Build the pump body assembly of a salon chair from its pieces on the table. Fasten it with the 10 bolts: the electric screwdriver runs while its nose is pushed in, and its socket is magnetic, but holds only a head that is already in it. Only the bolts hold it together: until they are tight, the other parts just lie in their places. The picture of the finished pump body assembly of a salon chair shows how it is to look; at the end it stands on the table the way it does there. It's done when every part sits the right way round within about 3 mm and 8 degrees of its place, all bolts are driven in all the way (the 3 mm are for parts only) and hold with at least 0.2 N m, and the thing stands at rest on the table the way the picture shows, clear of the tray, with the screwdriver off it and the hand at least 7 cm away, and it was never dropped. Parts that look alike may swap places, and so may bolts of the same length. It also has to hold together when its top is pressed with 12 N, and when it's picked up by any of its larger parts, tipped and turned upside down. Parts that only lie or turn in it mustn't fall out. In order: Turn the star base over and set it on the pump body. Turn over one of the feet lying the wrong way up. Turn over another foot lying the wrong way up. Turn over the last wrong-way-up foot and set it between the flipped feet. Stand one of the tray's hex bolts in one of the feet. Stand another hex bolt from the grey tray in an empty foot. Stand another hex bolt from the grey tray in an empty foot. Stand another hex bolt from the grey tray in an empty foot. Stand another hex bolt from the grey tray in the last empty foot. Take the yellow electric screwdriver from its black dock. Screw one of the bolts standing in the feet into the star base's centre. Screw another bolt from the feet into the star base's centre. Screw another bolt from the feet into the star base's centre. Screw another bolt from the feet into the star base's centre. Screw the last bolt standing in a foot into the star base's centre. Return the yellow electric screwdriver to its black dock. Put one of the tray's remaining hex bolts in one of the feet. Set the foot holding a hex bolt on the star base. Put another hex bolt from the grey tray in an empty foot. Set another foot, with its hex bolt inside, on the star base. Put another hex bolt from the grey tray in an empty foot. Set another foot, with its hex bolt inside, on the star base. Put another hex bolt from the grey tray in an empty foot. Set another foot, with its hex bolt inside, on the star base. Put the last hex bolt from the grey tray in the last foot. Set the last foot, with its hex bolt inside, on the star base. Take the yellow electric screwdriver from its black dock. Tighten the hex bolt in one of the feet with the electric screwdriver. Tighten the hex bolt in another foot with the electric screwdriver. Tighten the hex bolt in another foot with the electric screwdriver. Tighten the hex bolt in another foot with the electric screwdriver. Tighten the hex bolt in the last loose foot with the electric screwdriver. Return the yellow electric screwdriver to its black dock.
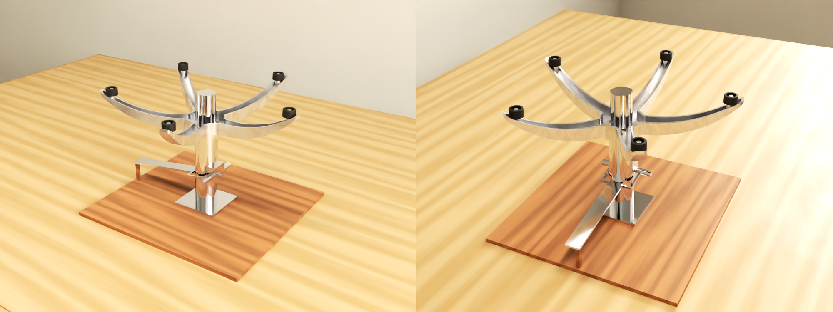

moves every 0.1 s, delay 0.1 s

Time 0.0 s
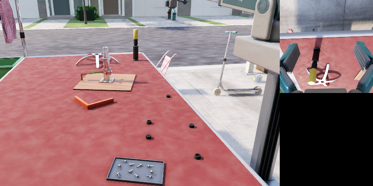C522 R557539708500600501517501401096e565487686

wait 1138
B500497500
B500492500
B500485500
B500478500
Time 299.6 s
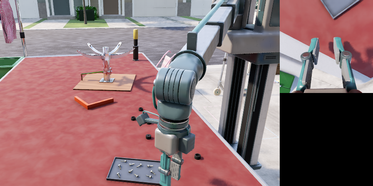C522 R521600364499600500568500573027e531541383

B500537500
B500529500
B501520500
R499499501 B501510500
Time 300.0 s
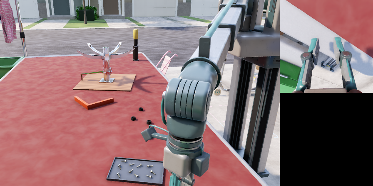C522 R524600351499600500568500573027e533541373

hold
hold
hold
hold
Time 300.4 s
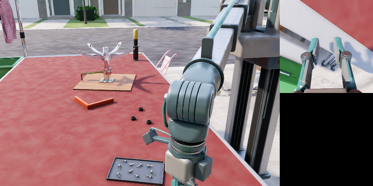C522 R524599349499600500568500573027e534541370

hold
hold
hold
hold
hold
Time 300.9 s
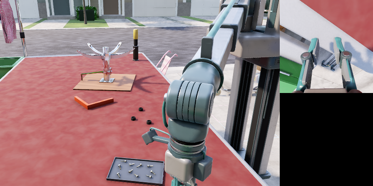C522 R524600349499600500568500573027e534541370

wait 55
R500497502500500500505
R499492508
R497489518500498499500
R494490534500496498500
R492494547499494497500
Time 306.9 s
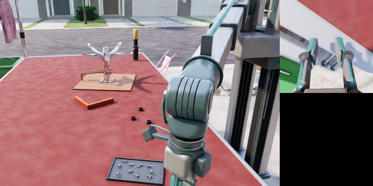C522 R523598350499600500568500573032e533539372

R491498557499492495500
R490500561499490494500
R488502563498488493500
R488503562498487493500
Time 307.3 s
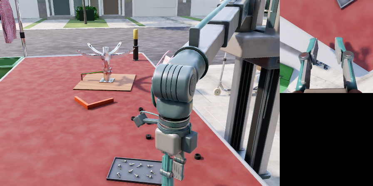C522 R520596369505600499561498579032e527538393

R488504563497486493500
R489504563497486493500
R490505563497486492500
R490506563497486492500
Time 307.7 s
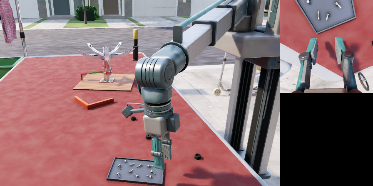C522 R516597386512599497549496587032e522539408

R490506562496485492500
R490506562496486492500
R489504562496486493500
R490504560496488494500
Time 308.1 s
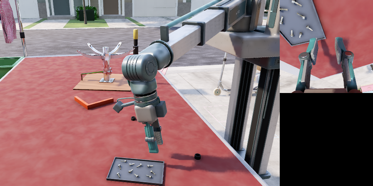C522 R512599406521598496535496594032e515541427

R491505557496490495500
R492507553496492496500
R492509547497494497500
R493511538498495497500
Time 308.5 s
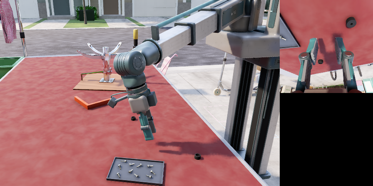C522 R508601427528596494522499598032e509544449

R495512527
R496511517500498499500
R498508508
hold
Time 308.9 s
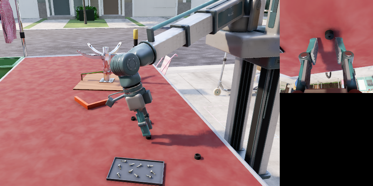C522 R507604435530595494519500598032e507547455

hold
hold
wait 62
R499503501
R499506502
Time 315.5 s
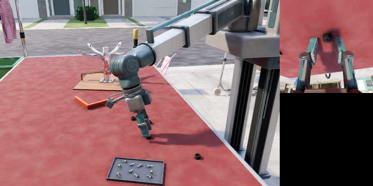C522 R506606436530595494518500598032e507547455

R499509502
R499510501
R500509500
R500508500
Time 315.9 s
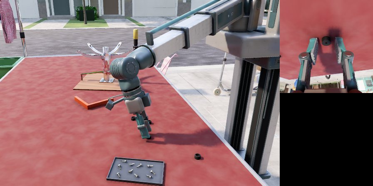C522 R506608436530595494518500598032e506550456

R500506501
hold
hold
R499502500500500500482
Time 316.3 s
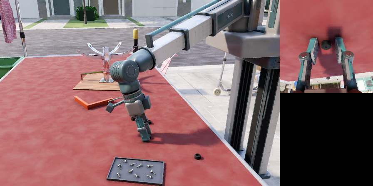C522 R506610436530595494518500598032e506551456

hold
hold
hold
hold
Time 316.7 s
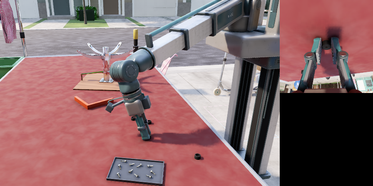C522 R506610437530595495518499598018e506551456

hold
R500502499499500501495
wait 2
R500502498500500500500
hold
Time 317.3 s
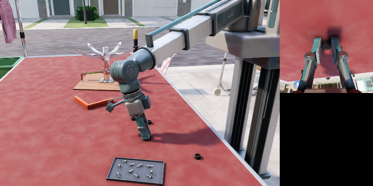C522 R506610437530595494518500598018e506551456

hold
hold
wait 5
R500499501500501501500
R499493507502502504500
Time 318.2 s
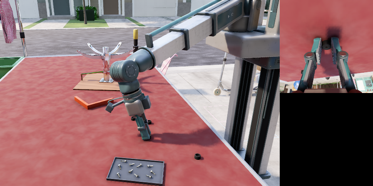C522 R506610437530595495518500598018e506551456

R498488516506504510500
R497486527513506518500
R496489535518509526500
R496493537521510532500
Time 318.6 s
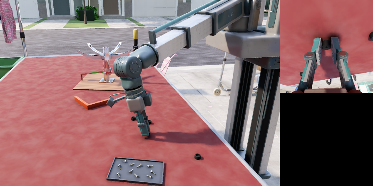C522 R506607442519598501523495597018e514546458

R495496537521509537500
R496497535520507539500
R496498534518505541500
R496497534516503542500
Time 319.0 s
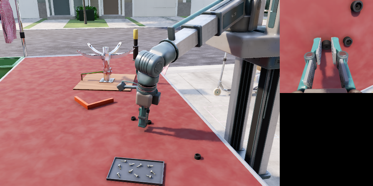C522 R505605453482596522536485592018e532547459

R496497533513501542500
R496497533511498542500
R496498533509496541500
R497499535508493539500
